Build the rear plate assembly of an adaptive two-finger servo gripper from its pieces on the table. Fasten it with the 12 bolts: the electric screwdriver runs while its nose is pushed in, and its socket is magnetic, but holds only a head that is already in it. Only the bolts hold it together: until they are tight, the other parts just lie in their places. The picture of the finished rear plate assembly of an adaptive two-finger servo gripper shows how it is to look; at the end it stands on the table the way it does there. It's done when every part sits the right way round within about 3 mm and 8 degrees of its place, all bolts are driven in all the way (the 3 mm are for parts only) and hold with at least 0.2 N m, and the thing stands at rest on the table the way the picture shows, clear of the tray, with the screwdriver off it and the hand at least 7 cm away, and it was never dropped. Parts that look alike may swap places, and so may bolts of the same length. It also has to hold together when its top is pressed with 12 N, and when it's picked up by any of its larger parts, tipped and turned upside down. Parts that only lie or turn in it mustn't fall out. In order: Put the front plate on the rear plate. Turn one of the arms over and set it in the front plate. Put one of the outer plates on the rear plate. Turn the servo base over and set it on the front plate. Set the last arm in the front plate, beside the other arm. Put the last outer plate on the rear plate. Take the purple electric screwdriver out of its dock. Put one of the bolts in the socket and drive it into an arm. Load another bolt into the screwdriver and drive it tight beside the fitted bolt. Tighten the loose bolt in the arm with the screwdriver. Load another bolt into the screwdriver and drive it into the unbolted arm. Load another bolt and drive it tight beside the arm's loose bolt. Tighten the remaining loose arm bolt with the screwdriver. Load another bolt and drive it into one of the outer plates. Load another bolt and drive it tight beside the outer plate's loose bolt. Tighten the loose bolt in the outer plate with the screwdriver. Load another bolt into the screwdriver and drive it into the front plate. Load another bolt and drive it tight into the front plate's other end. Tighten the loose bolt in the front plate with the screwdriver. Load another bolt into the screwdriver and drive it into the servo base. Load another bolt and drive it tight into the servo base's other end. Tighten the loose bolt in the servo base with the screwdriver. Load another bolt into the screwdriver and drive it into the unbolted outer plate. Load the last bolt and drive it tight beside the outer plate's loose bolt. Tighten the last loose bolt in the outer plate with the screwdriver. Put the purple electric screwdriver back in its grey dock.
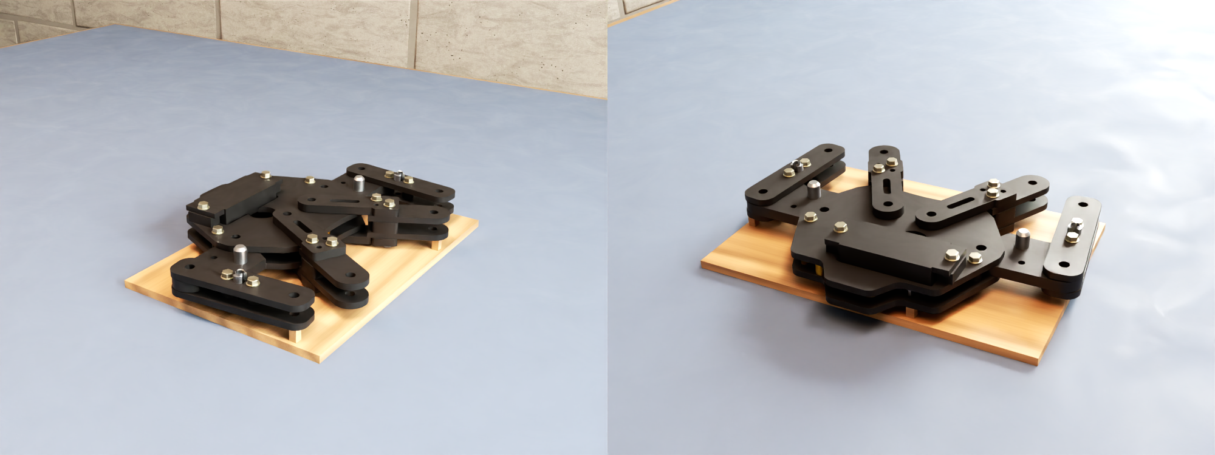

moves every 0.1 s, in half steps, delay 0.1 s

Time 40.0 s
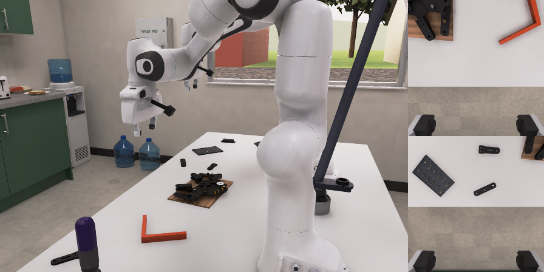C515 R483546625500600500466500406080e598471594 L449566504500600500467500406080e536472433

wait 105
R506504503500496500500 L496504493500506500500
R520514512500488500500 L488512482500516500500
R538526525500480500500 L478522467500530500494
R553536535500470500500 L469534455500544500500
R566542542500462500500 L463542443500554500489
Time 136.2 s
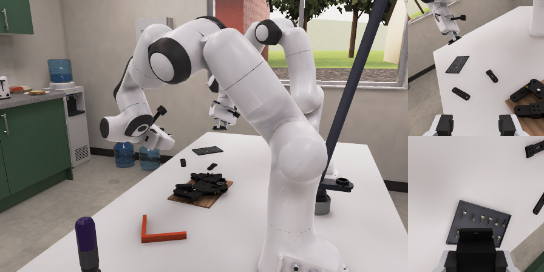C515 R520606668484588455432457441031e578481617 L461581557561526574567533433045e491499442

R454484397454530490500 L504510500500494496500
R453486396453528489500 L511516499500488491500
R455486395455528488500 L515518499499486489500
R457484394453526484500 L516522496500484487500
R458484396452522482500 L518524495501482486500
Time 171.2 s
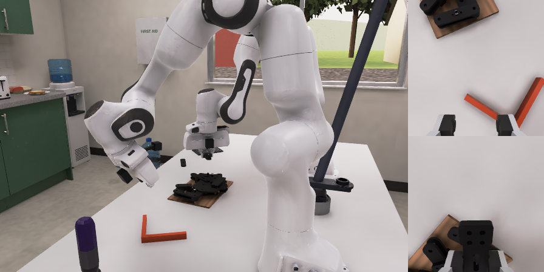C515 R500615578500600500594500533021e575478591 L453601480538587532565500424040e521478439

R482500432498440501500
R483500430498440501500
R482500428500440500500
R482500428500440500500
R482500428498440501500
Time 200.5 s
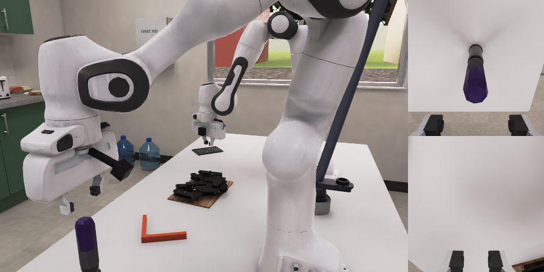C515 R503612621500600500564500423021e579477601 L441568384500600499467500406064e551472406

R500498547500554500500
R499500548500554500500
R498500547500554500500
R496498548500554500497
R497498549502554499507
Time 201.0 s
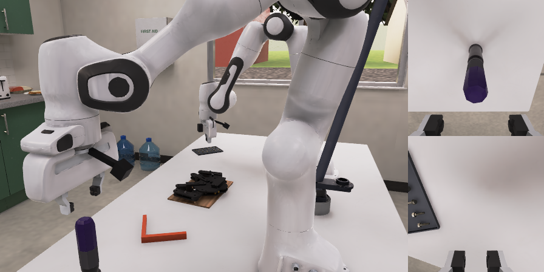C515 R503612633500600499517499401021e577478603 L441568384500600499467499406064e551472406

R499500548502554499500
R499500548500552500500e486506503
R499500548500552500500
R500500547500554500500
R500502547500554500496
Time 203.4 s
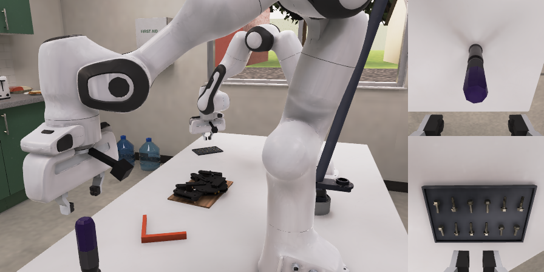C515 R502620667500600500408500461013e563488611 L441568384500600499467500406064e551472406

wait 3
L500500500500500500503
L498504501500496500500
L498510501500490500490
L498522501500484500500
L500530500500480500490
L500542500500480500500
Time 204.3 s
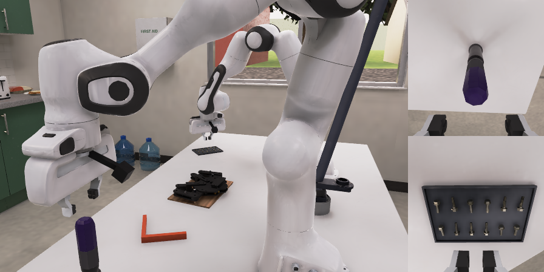C515 R502620667500600500408500461013e563488611 L441571384500600500474500404057e549472407

L499550498500484500500
L499550498500490500500
L498538501
L500528500
L501522502500500500500
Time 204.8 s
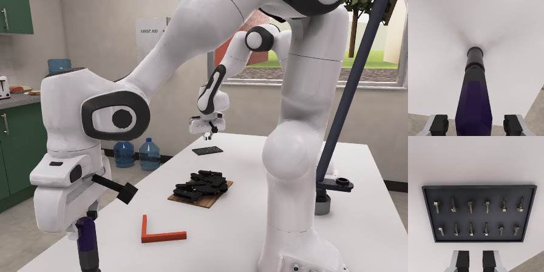C515 R502620667500600500408500461013e563488611 L441582383500600500486500401055e541472410

L500516500
L500512500
L500508500
hold
hold
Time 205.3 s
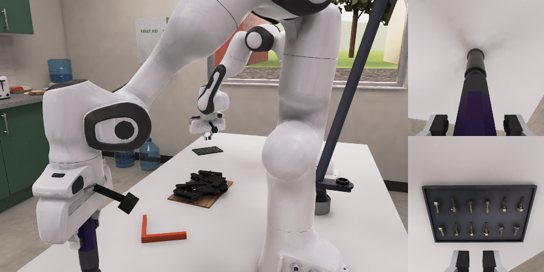C515 R502620667500600500408500461013e563488611 L441587384500600500486500401055e537472412

L500500500500500500460
L500500500500500500460
L500500500500500500460
L500500500500500500460
L500500500500500500490
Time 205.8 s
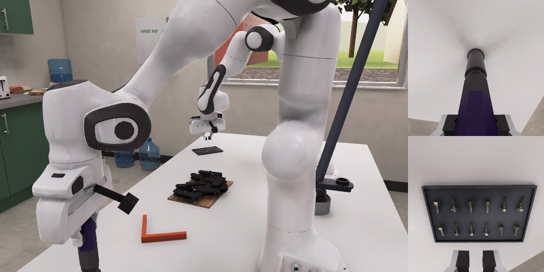C515 R502620667500600500408500461013e563488611 L441587384500600500486500401034e537472412

L500500500500500500490
L500500500500500500490
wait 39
R502504499500498500503 L500492500
R506514494500494500500 L500472500
R510524490500492500497 L499446498
R511524487500492500500 L499422498
R510520488500492500500 L502408499
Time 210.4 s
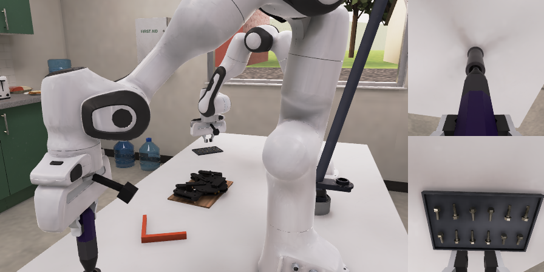C515 R504623666500600500410500457014e563489612 L441579384500600500486500401034e541472410

R507516492500494500500 L501394502
R504514495500496500500 L501388502
R504510495500496500500 L498384505
R504506495 L499396523
R502502499 L499428562500502500500
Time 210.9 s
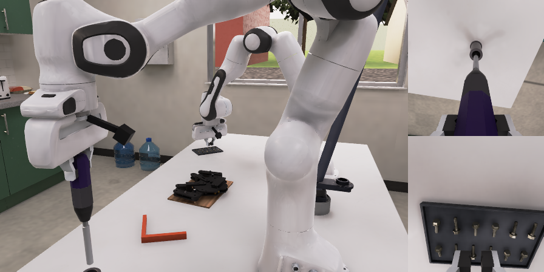C515 R505627664500600500412500453010e561490612 L441551385500600500486500401034e556472405

L499462596500504500500
L498484612e506502499
L497492613502504499500
L495498614502504499500
L496498616500504500500
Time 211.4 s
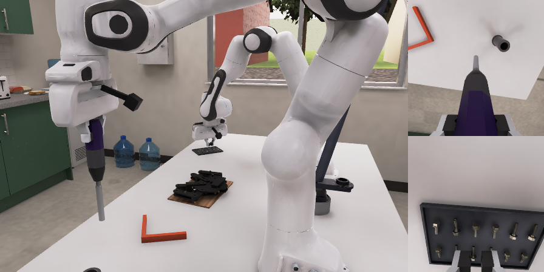C515 R505627664500600500412500453010e561490612 L441544410500600500484500401034e560473405

L499496614500504500500
L504496614500504500500
L507496614502504499500
L511498614502504499500
L520500610500504500500
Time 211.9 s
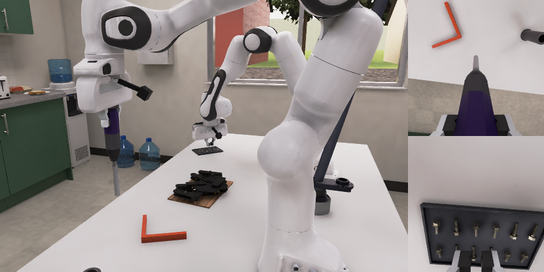C515 R505627664500600500412500453010e561490612 L442543441500600500481500402034e556472409

L528500608501504502500
L536496606503504501500
L542496604502504499500
L547496604500504500500
L547496602500504500500
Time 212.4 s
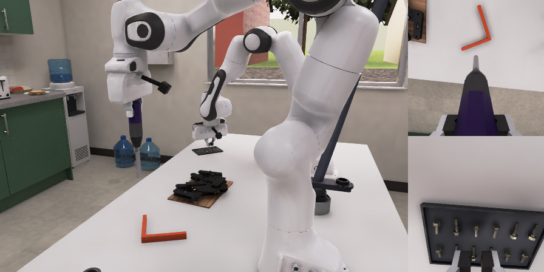C515 R505627664500600500412500453010e561490612 L451544470500600500478500402034e555471413

L549496601502504499500e490498510
L548498599502504499500
L548498599500506500500
L549500601
L546500603500504500500
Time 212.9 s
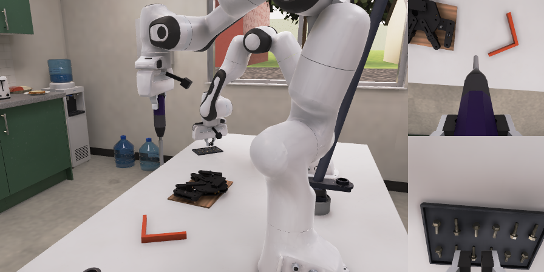C515 R505627664500600500412500453010e561490612 L464544497500600499474499403034e552471417

L539500604
L537498607502504499500
L533496609503504501500
L530496611503504501500
L526496613500504500500
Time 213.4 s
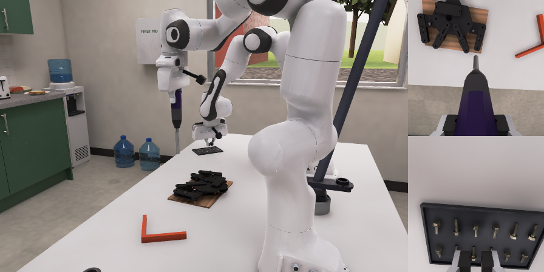C515 R505627664500600500412500453010e561490612 L475544526500600500472500404034e545471429

L525498611500504500500
L524498609502504499500
L522500604503504501500
L521502595
L519500578503504501500
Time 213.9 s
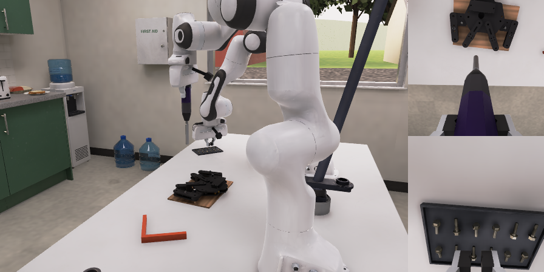C515 R505627664500600500412500453010e561490612 L481544555500600499468499405034e535476447

L517500561
L510502544
L508504532
L504504520500500500500
L503504514
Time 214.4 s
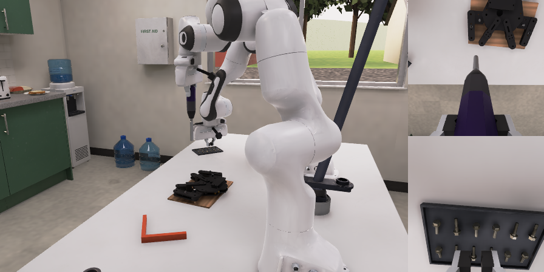C515 R505627664500600500412500453010e561490612 L485545569500600500467500406034e530481458

L501506506
L501504502
L500502500
hold
hold
L500498500
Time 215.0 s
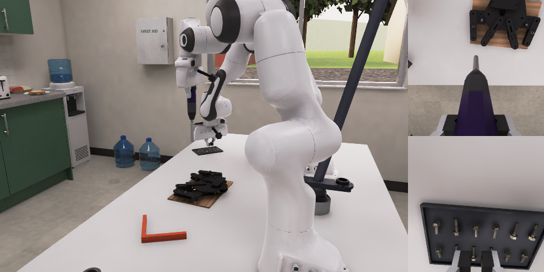C515 R505627664500600500412500453010e561490612 L485547570500600500467500406034e530482460

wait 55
R500508500
R500518500500498500500
R502524499
R500520500
R499516498
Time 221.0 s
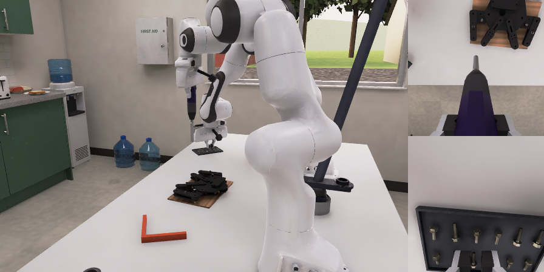C515 R506630664500600500412500452010e560492614 L485547570500600500467500406034e530482460

R499512498
R500510500
R501508502
R501506502
R500506500
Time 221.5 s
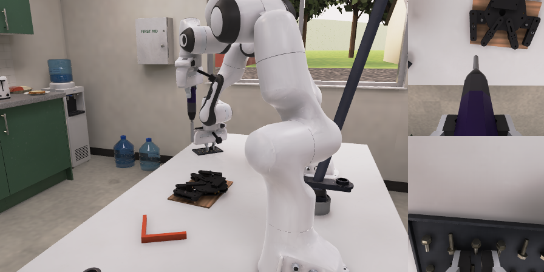C515 R505634664500600500412500452010e558494615 L485547570500600500467500406034e530482460

hold
R500504500
R500502500500498500497
hold
hold
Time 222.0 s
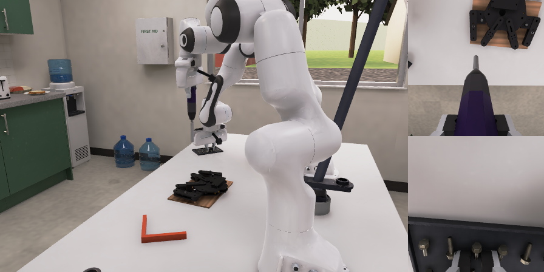C515 R506635664500600500413500451010e557495615 L485547570500600500467500406034e530482460

R500500500500502500497
hold
hold
hold
hold
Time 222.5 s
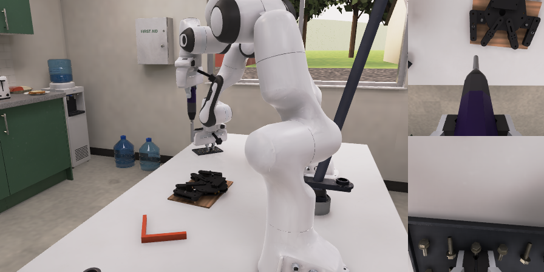C515 R505635664500600500412500452003e557495615 L485547570500600500467500406034e530483460

R500500500500498500504
hold
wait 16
R500500500500500500490
R500490500
R500476500
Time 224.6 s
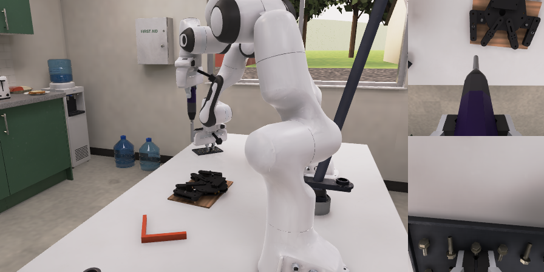C515 R506635664500600500413500451003e557495615 L485547570500600500467500406034e530482460

R500452500
R501432502
R498422492495504503500
R497424472484510504500
R494438458474516507500
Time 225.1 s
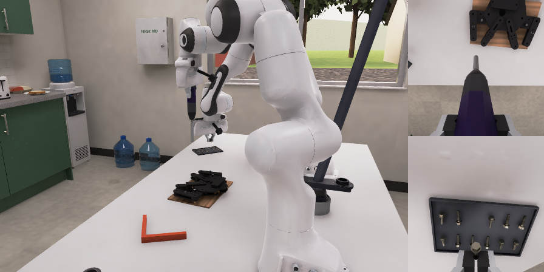C515 R505619663499600498412498453003e565487611 L485547570500600500467500406034e530483460

R491458448470518507500
R490480444467518506500
R490488442465518507500
R490490442464520505500
R488488443466520504500
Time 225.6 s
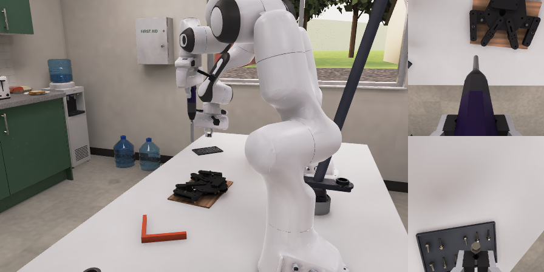C515 R503611648489595471406481472003e574481609 L485547570500600500467500406034e530483460

R489488445465518503500
R490488444463516504500
R492492443462516502500
R492494443463516499500
R491496446463516499500
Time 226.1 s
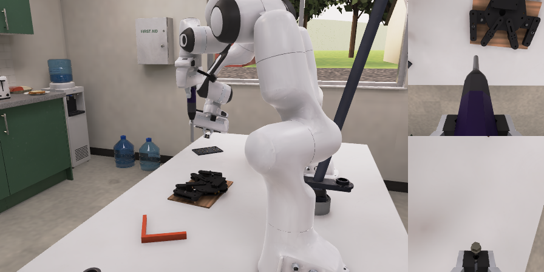C515 R500608633481581445404474495003e576481610 L485547570500600500467500406034e530482460

R491496446463516499500
R490496444462514497500
R490498444462514497500
R490498444462512497500
R491500446461512496500
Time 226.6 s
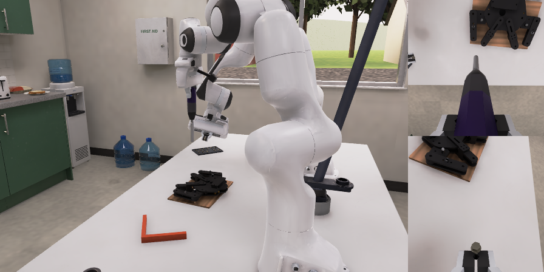C515 R498607618473560425404477517003e573482612 L485547570500600500467500406034e530482460

R491500446461510496500
R491500446461508496500
R490500442460508494500 L503498510
R487500441462508493500 L508498528
R486498440466506496500 L515500542
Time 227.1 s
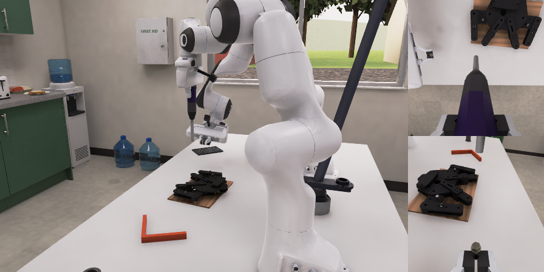C515 R495606603468533411405491531003e568487616 L486546572500600500467500406034e530483460

R489498440473504496500 L516498548
R490498447480502497500 L516498543
R490498456 L512498535
R489498467496500500500 L511498526
R491498475 L508498519
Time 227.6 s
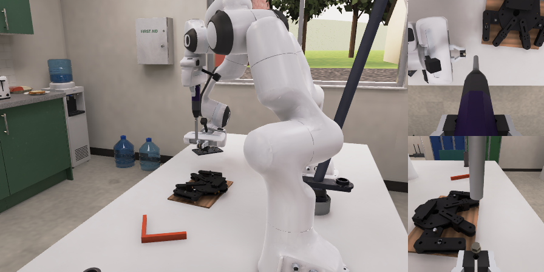C515 R492605589467517407406499533003e563491617 L490547583500600500467500406034e528489469

R493498483 L505498513
R493498488 L503498510
R496498493 L501496506
hold
R500500500
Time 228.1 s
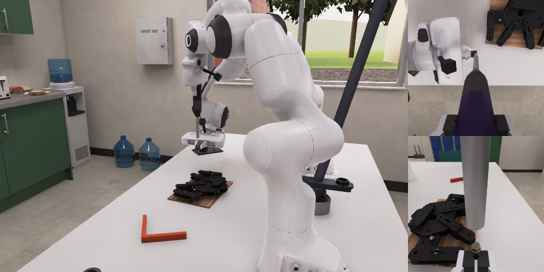C515 R490605585467517407406500533003e562491615 L491547585500600500467500406034e527491471

L500498500
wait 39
L500500500
L500508500
L499518498
L499520498
L500516500
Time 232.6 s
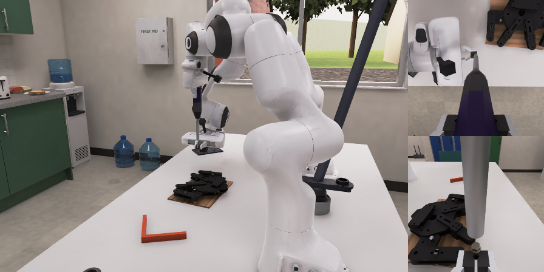C515 R490605585467517407406500533003e562491615 L490550585500600500467500406034e527491471

L500512500
R500498500 L500510500
L498508501
L500504500
L499504498
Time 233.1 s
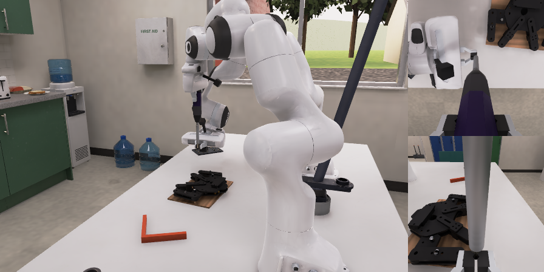C515 R490605585467517407406500533003e562491615 L490553586500600500467500406034e527492472

L499504498
L499506498
L499508498
L500510500
L498510501
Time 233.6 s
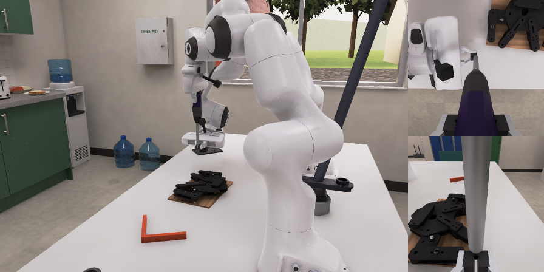C515 R490605585467517407406500533003e562491615 L490554585501600500467501406034e527491471

L498510501
hold
hold
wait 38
R500498500500500500515 L500504500
R500498500500500500508 L500500500
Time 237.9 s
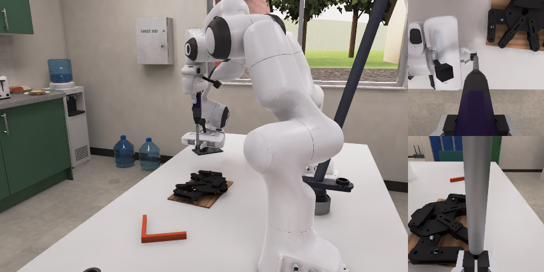C515 R490605585467517407406500533003e562491615 L490554585501600500467500406034e527492472

L500496500
L500492500
R502504504 L502482499
R503506505504500498500 L501470497
R504508498510498497500 L499464485
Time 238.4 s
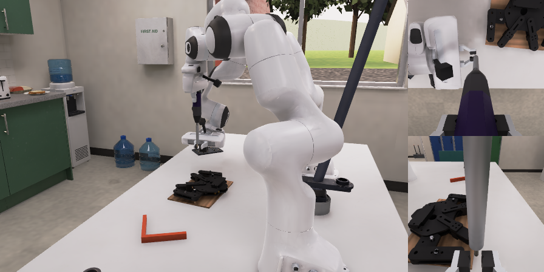C515 R490605586467517407406500533011e562491615 L490553585500600500467500406034e527492471

R500510479516494496500 L494466460
R499516460522492495500 L492476434
R497520447528490492500 L489488415
R493522440530488493500 L489496406
R493526436532488492500 L488502402
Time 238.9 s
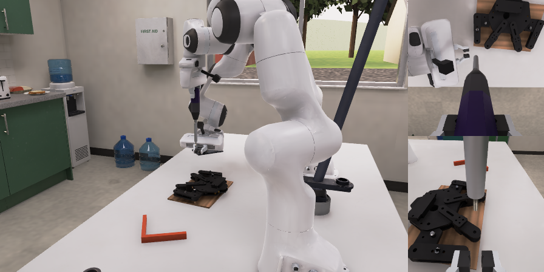C515 R490609577475536410404499527011e563488609 L488547570500600501467501406034e530483460

R493528436528488492503 L492508400
R490528444524490494500 L490514396
R492530455518494495500 L489524399
R494526467510496497494 L487534407
R497522477 L490546426
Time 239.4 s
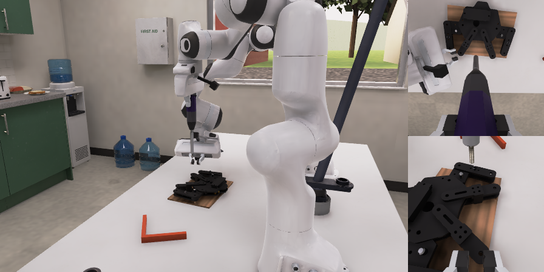C515 R488617563485555418402500518014e560489600 L485552543500600501467501406034e540473441

R499516485503500501500 L494554451
R499514489503500501496 L498554471
R496510493 L497544486
R498506496 L498532496
L498526501
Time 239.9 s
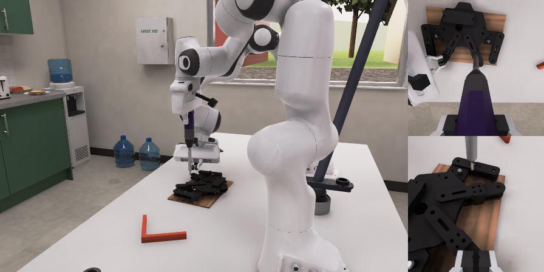C515 R487621559486556418401500517005e556491598 L484565533500600500467500406034e542472436

L500520500
R500500500 L500514500
L500508500
L500506500
L500504500
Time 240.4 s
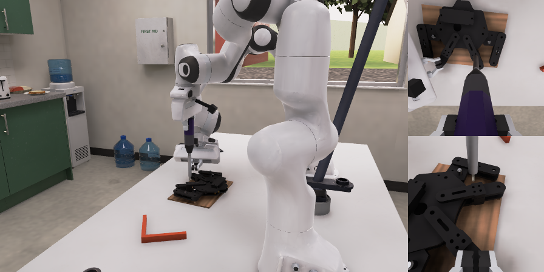C515 R487621559486556419401500517005e556492598 L484570533500600500467500406034e540473438

hold
hold
hold
hold
hold
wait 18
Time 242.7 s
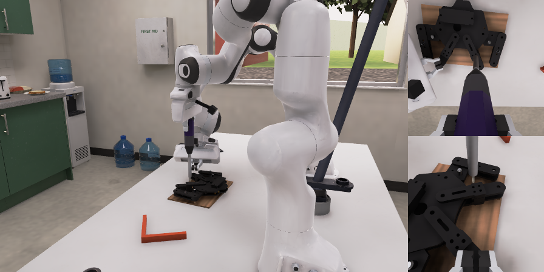C515 R487621559486556419401500517005e556492598 L484571533500600500467500406034e540473439

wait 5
L500502500
L500506500
L499508498
L500508500
hold
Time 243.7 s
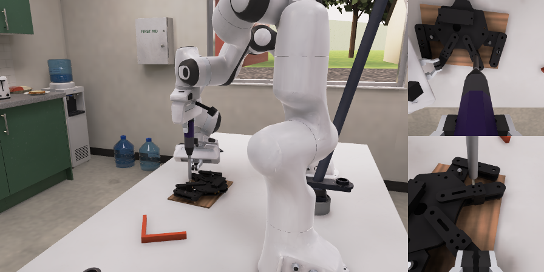C515 R487621559486556419401500517005e556492598 L484573533500600500467500406034e540473439

L500502500
L500502500
L500508500
L500506500
hold
